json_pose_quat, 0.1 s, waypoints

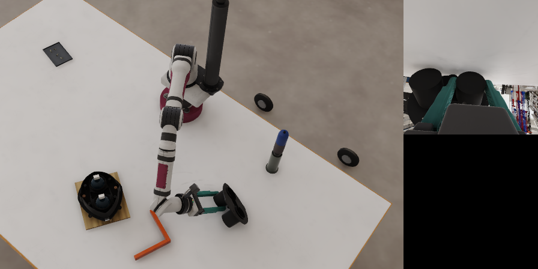R 248 378 27, -77 43 -48, -49 -87 0, 51. Camera 989 764 1655, -47 -31 -83, -63 78 6
{"arm": {"position": [0.248, 0.378, 0.027], "rotation": [0.129, -0.830, 0.220, 0.496], "gripper": 0.051}}

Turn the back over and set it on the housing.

{"arm": {"position": [0.248, 0.378, 0.038], "rotation": [0.130, -0.831, 0.220, 0.494], "gripper": 0.041}}
